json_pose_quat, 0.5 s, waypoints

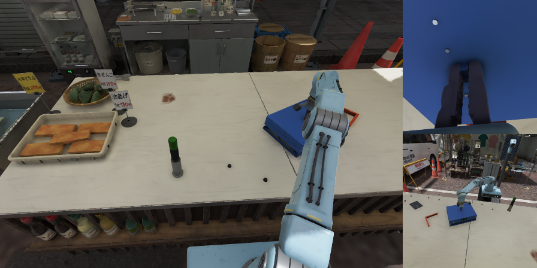R 686 -363 100, 0 -1 -100, 90 44 0, 8. Base. Camera 21 180 708, 69 -4 -72, -6 -100 0
{"arm": {"position": [0.686, -0.363, 0.100], "rotation": [0.001, 0.530, 0.848, -0.003], "gripper": 0.008}, "base": [0.000, 0.000, 0.000]}

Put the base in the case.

{"arm": {"position": [0.682, -0.363, 0.099], "rotation": [0.001, 0.531, 0.847, -0.003], "gripper": 0.000}}
